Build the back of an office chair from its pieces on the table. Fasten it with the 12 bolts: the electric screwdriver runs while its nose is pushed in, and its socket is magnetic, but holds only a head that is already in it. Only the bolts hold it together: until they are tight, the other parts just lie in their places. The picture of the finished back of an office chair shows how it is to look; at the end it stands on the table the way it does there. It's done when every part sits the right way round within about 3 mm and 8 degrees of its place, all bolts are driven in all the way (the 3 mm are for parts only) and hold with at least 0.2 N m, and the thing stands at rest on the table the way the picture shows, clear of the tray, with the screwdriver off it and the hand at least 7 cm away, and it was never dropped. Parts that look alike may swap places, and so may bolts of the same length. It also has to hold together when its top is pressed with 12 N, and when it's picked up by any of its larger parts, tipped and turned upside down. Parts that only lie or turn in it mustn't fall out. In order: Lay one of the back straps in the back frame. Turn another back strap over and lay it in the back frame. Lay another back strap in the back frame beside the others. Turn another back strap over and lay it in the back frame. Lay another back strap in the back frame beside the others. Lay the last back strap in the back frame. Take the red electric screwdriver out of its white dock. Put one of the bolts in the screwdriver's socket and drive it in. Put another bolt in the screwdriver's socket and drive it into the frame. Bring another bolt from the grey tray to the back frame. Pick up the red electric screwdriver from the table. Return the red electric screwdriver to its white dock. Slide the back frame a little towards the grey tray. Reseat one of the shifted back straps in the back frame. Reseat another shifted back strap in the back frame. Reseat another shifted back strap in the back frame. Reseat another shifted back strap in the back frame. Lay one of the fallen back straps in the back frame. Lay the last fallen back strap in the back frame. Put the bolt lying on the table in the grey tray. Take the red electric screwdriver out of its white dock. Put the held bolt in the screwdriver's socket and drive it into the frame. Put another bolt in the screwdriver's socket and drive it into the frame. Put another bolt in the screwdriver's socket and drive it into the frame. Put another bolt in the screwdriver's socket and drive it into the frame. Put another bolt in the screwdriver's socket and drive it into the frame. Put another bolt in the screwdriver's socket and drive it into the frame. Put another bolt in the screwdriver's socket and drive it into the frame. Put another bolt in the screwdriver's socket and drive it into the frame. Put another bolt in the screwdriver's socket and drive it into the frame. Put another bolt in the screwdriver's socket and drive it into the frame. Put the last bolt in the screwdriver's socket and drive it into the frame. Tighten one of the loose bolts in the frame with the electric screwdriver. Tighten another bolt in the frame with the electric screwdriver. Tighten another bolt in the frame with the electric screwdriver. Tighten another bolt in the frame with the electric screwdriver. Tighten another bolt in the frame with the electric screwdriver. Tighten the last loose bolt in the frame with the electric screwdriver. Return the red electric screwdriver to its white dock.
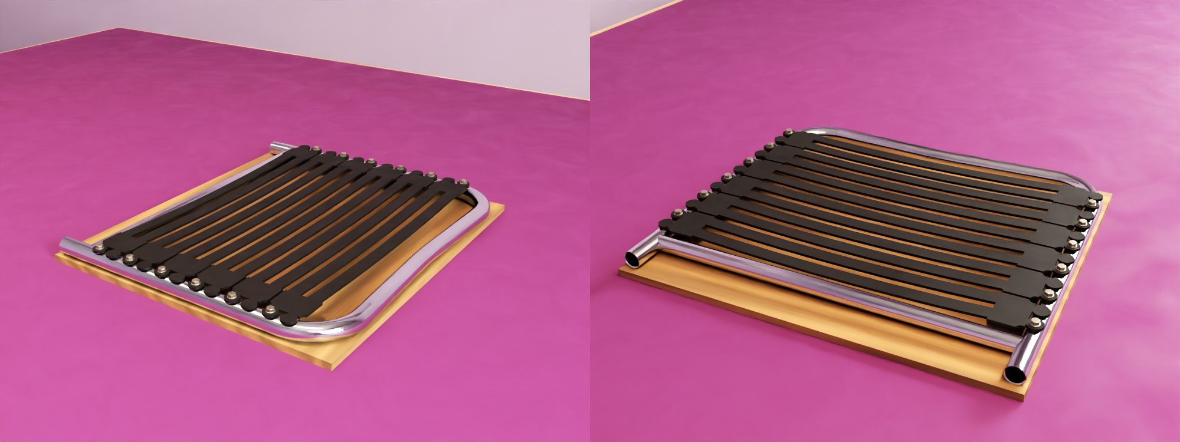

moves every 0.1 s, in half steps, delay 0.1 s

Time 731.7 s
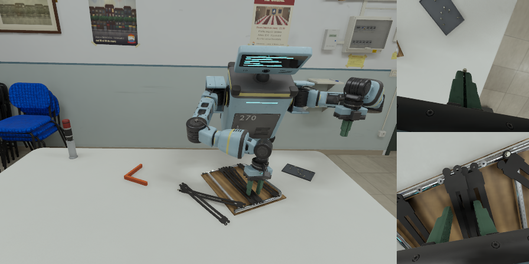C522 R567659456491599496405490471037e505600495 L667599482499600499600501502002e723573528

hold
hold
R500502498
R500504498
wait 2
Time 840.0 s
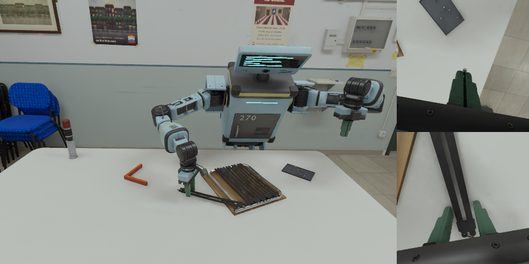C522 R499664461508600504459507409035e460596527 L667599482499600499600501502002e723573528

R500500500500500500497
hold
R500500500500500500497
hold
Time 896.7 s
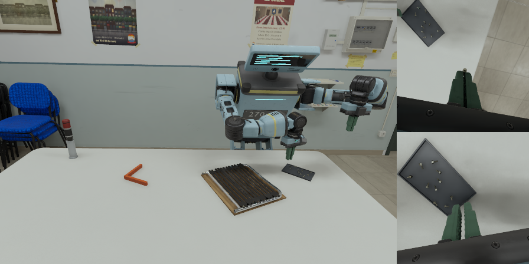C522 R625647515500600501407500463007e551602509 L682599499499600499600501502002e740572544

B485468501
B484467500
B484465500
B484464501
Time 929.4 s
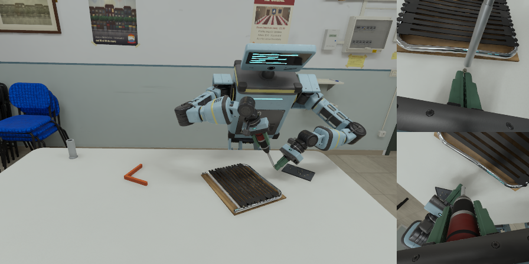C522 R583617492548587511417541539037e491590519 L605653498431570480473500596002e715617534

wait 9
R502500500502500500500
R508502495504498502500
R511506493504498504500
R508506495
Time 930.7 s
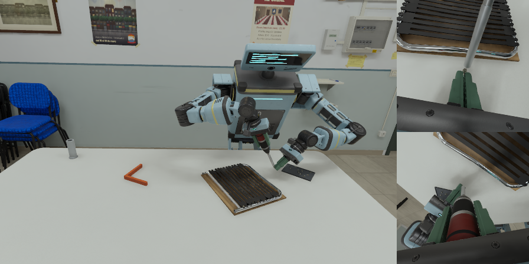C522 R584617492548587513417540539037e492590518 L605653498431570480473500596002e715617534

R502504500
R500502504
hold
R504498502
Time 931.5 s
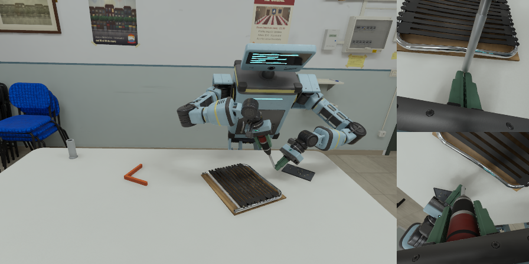C522 R585619492546588513416538539037e494591517 L605653498432570480473500596002e715617535

hold
R500498502
R500498504
R500498504
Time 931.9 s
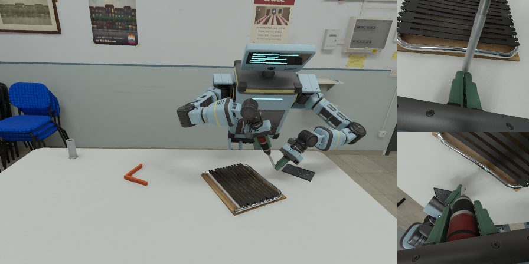C522 R585619491547587514416538539037e493591517 L605653498432570480473500596002e715617534

R500500504
R500500500502498500500
R502500498496488498500
R502498498482462495500
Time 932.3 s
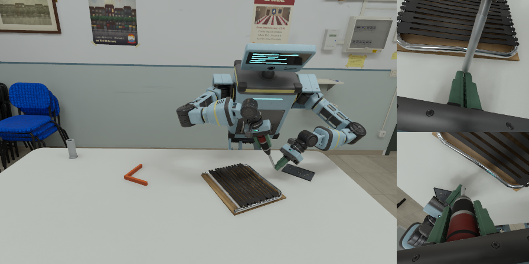C522 R585619492547587513416539539037e493591518 L605653498432570480473500596002e715617534

R502498500469442492500
R502498500465434491500
R502498502465434491500
R502498502465434491500
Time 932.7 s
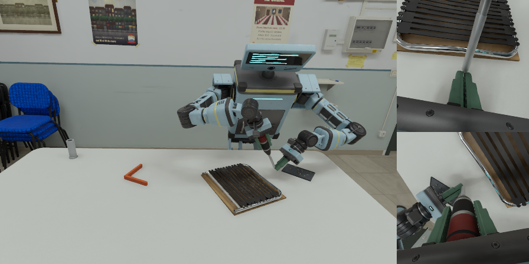C522 R586619491546587514412547497037e494592517 L605653498432570480473500596002e715617534

R502500502465434491500
R502500502465434491500
R500500502465434491500e502500500
R500498502465434493500
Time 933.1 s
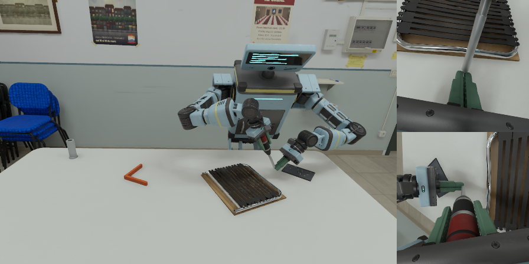C522 R586618491547587513431545443037e495594517 L605653498431570480473500596002e715617534

R500498502465434493500
R500498502465434493500
R500498502471448494500
R500498500490480499500
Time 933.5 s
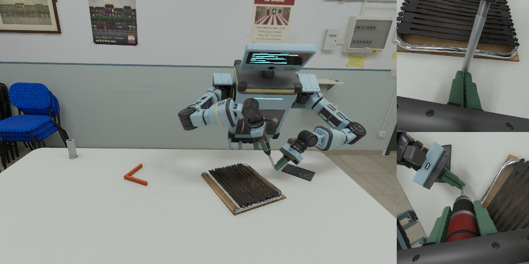C522 R587618492546588513473528408037e496594517 L605653498431570480473500596002e715617534

R498498500502506502500
R498498500504508502500
hold
hold
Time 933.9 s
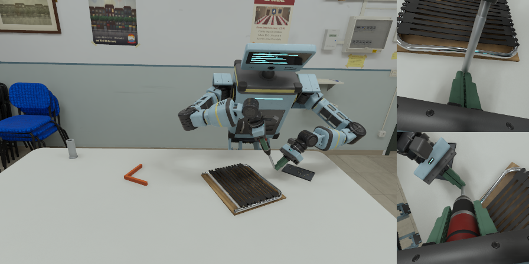C522 R587618492547587513479526406037e496595517 L605653498431570480473500596001e715617535

R500498500
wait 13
R498498500500500502500
hold
hold
hold
hold
hold
hold
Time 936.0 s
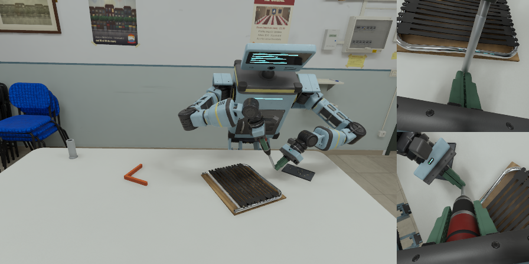C522 R587618492546588513479526406037e496595517 L605653498431570480473500596001e715617535

hold
hold
hold
hold
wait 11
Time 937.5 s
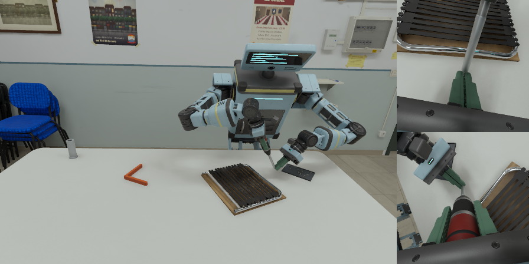C522 R587618492546588513479526406037e496595517 L605653498431570480473500596001e715617535

L500500500500500500514
L500500500500500500509
hold
hold
R500496500 L502502500
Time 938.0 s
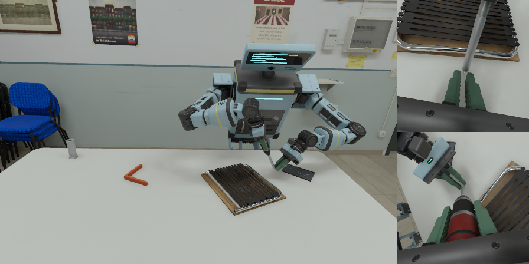C522 R587618492546588513478526406037e496594517 L605653498431570480473500596010e715617535

R498494498 L502504500
R495490492500504502500 L506504502504496500500
R494488480502510506500 L516504503512490495500
R497488464505518514500 L530502504523478490503
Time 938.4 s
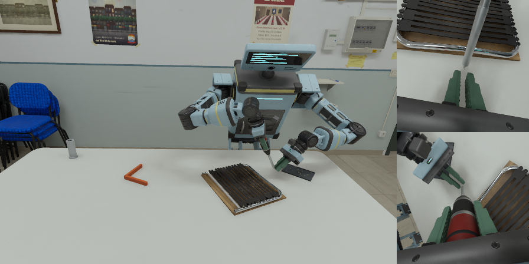C522 R586617490545589513476526406037e496594517 L606654498432571481471498596010e716617535

R502490444508528521500 L544502504537464487503e512484499
R506494427510540527500 L559502507547450482496
R509500415509550531500 L569502511552436476500
R513502407505554534500 L575502512552426472500
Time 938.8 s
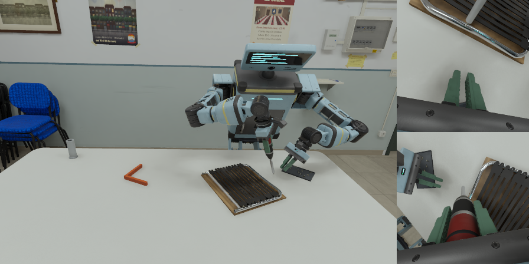C522 R587616477531595510449525418037e504588511 L617654499447583485441476577008e718614535

R513502407503556536500 L579504514550422470500
R511504415501552532500 L581506512543418466500e506482494
R512506425496546526500 L583512513535416465500
R507508441496536520500 L577512512527420466500
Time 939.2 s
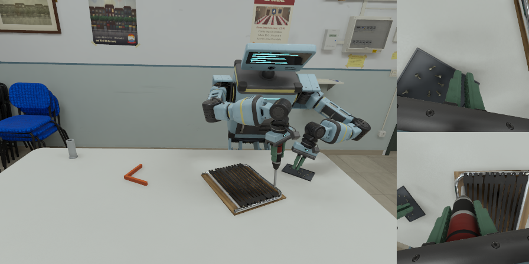C522 R589617457509600504417509445037e524579504 L634655503474596493405476519008e720611535

R505508461497524514500 L563510511522430470500
R502504480497514508500 L547508506514444475500
L530508504507462481500
R498498498 L516504503503480490500
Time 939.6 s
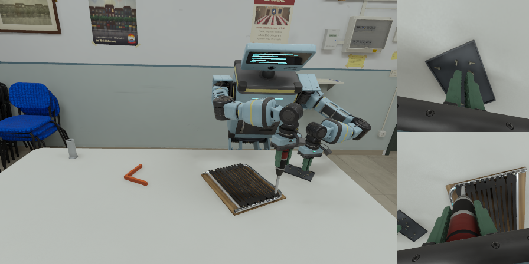C522 R591619450500600501409500459037e535576503 L647657505496600500405497469008e720610535

L506502502502492496500
hold
hold
hold
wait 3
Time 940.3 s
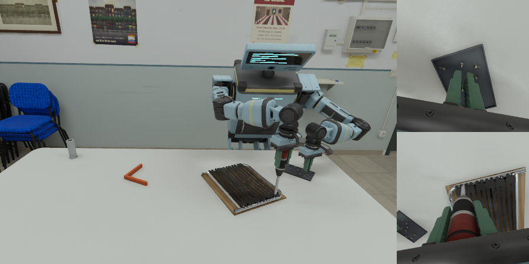C522 R590619450500600501409500459037e535576503 L648658505499600501407500464008e719611534

hold
hold
hold
hold
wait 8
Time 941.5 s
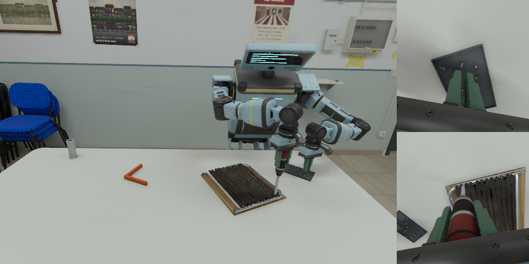C522 R590619450500600501409500459037e535576503 L648658505499600501407500464008e719611534

hold
hold
hold
hold
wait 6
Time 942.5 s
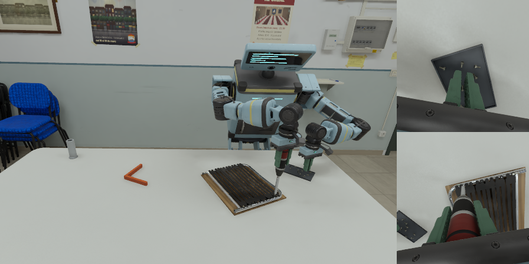C522 R590619450500600501409500459037e535576503 L648658505499600501407500464008e719611534

hold
hold
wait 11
L502504500
L502508500
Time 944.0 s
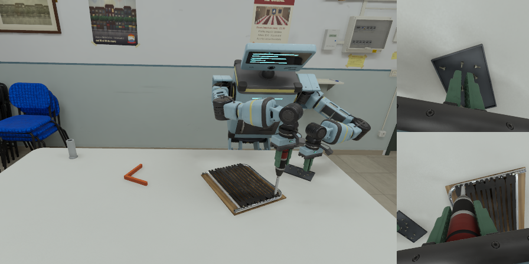C522 R590619450500600501409500459037e535576503 L648658505499600501407500464008e719611534

L504514500502498500500
L504518502
L504518502500498498500
L502516500
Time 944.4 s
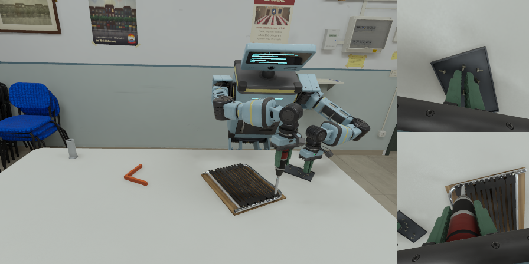C522 R590619450500600501409500459037e535576503 L649661505500600502407500463008e719612535

L500514500
L498510500
hold
hold
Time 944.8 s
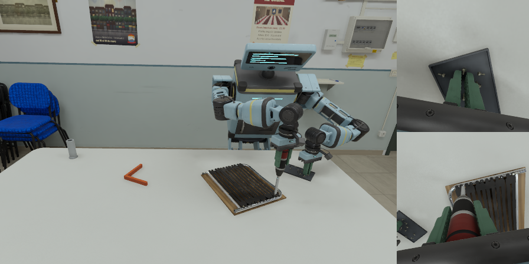C522 R590619450500600501409500459037e535576503 L649664505500600502407501462008e719613536

hold
hold
hold
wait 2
L500500500500500500497
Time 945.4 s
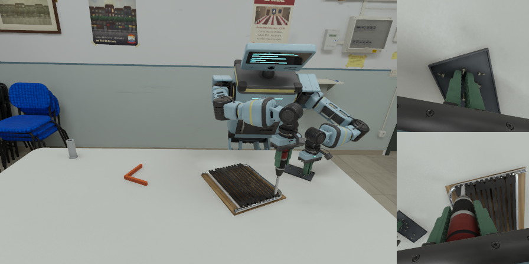C522 R590619450500600501409500459037e535576503 L649664505500600502407501462008e719613536

hold
hold
L500502500500500500497
hold
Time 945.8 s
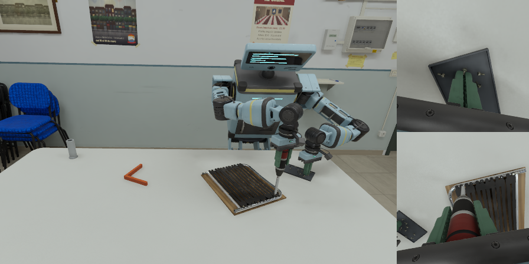C522 R590619450500600501409500459037e535576503 L649664505500600502407501462002e719613536

hold
L500500502500500500505
hold
hold
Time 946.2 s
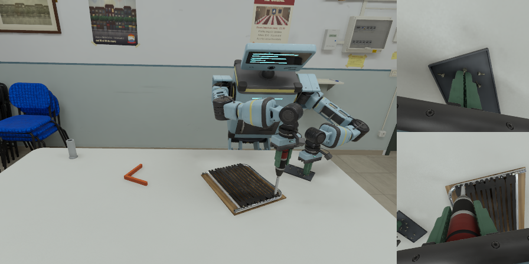C522 R590619450500600501409500459037e535576503 L649664505500600501407501462002e719613536

hold
hold
hold
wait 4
Le497518508
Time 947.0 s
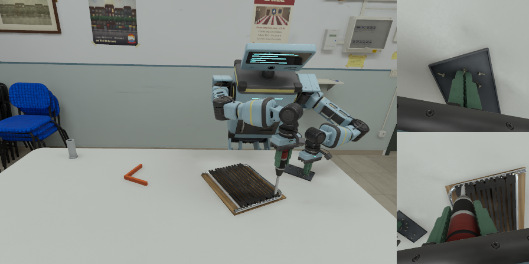C522 R590619450500600501409500459037e535576503 L649664505500600501407501462002e719613536

hold
hold
hold
hold
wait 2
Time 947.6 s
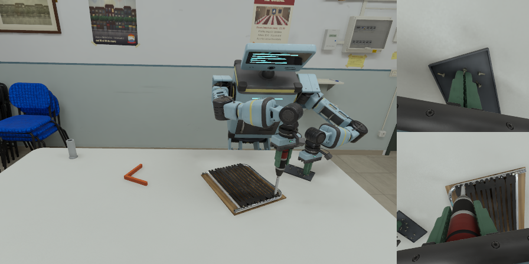C522 R590619450500600501409500459037e535576503 L649664505500600501407501462002e719615537

hold
hold
hold
hold
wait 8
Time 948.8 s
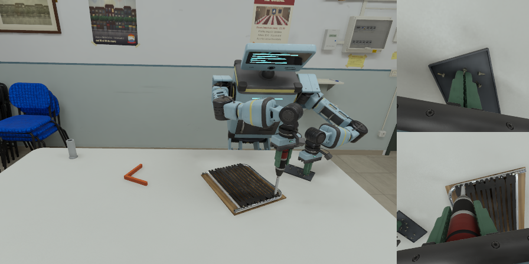C522 R590619450500600501409500459037e535576503 L649664505500600501407501462002e719615537

hold
hold
hold
hold
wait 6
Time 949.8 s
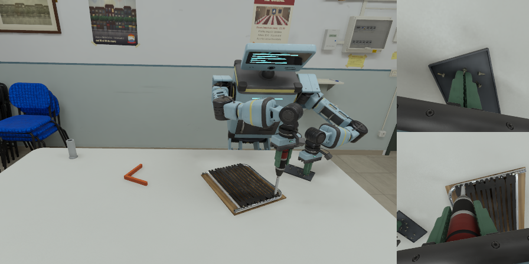C522 R590619450500600501409500459037e535576503 L649664505500600501407501462002e719615537

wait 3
R502500500
R508504501
R510506503
R508506503
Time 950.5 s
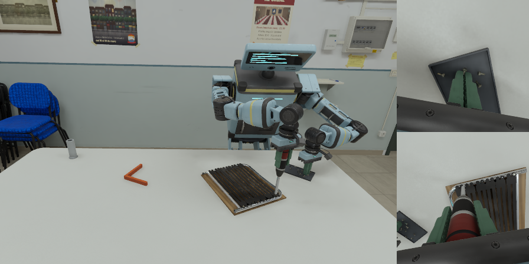C522 R591620450500600501409500459037e536576503 L649664505500600501407501462002e719615537

R504506504
R502506502
R500506500
hold
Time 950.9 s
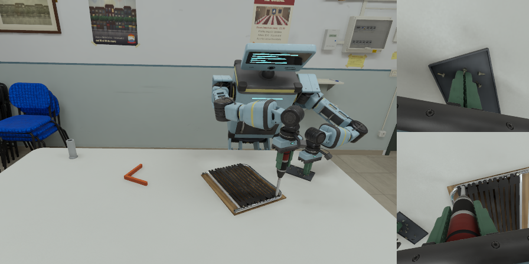C522 R592622451500600501409500459037e536577503 L649664505500600501407501462002e719615537

hold
hold
hold
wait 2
R500500500
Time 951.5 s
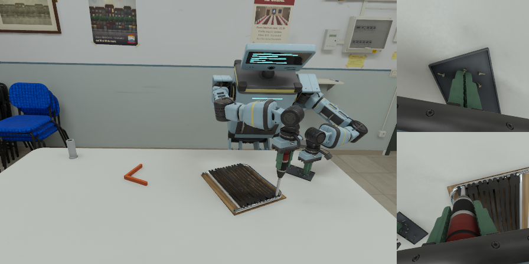C522 R592622451500600501409500459037e537577503 L649664505500600501407501462002e719615537

R500498498
hold
R498498498
R496498498
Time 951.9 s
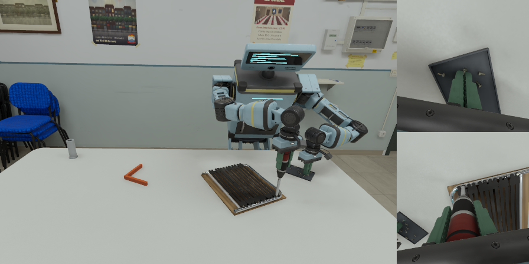C522 R592621450500600501409500459037e537577503 L649664505500600501407501462002e719615537

R496500498
hold
R500500500
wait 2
R500500500
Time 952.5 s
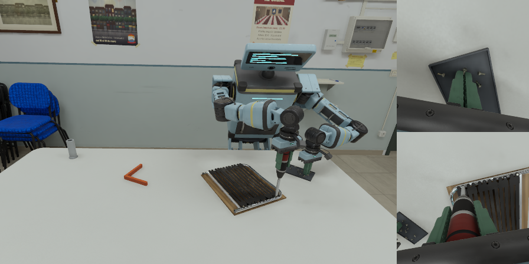C522 R592622450500600501409501459037e536577503 L649664505500600501407501462002e719615537

hold
hold
hold
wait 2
R502496502
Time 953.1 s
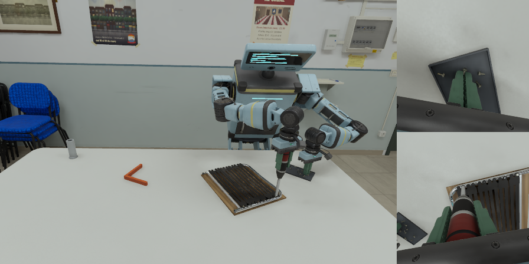C522 R592622450500600501409500459037e536577503 L649664505500600501407501462002e719615537

R504496504
R504498504 L500500500
R502500502
R500502500
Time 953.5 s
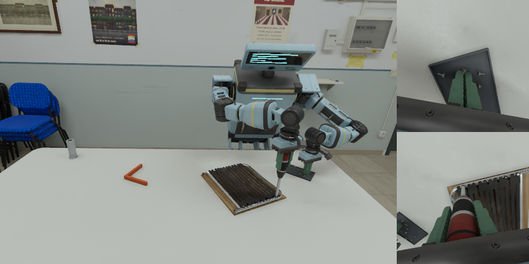C522 R592622451500600501409500459037e536577503 L649664505500600501407501462002e719615537

R500504500
hold
R500500502
R500502502
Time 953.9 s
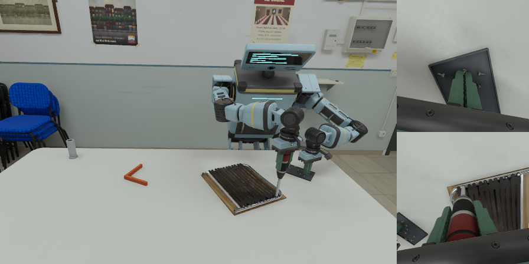C522 R592623451500600501409500459037e537578503 L649664505500600501407501462002e718615537

hold
hold
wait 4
R500500500
R500498498
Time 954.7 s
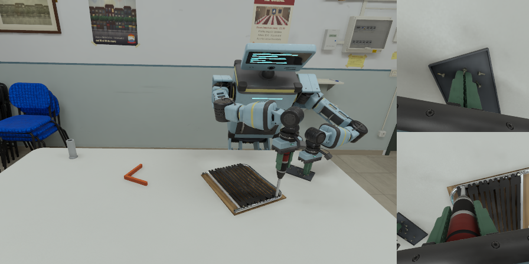C522 R592623451500600500409500459037e536578503 L649664505500600501407501462002e718615537

R498498500
hold
R496498500
hold
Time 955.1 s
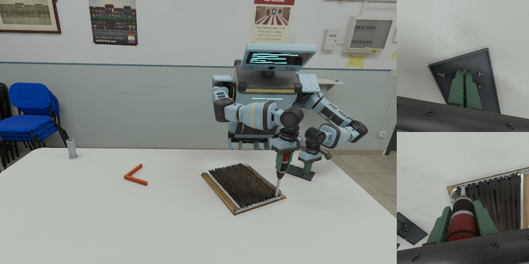C522 R592623451500600501409500459037e536578503 L649664505500600501407501462002e719615537

R500498500
R502498498
hold
R502498498
